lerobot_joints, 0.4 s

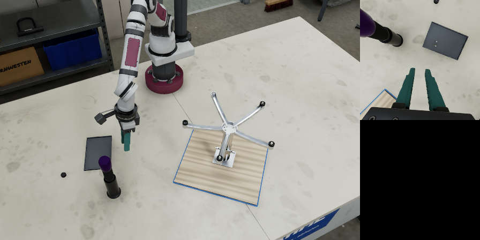R joints 36 37 93 -24 55 -131, 351 -295 117, -1 -14 -99, -100 6 0, 23. Camera 1041 -421 1014, -59 28 -75, 43 90 0
{"j1.pos": 36.4, "j2.pos": 36.7, "j3.pos": 92.7, "j4.pos": -23.8, "j5.pos": 54.6, "j6.pos": -131.1, "grip.pos": 29}

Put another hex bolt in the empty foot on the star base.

{"j1.pos": 47.5, "j2.pos": 46.3, "j3.pos": 86.8, "j4.pos": -16.7, "j5.pos": 53.7, "j6.pos": -131.2, "grip.pos": 29}
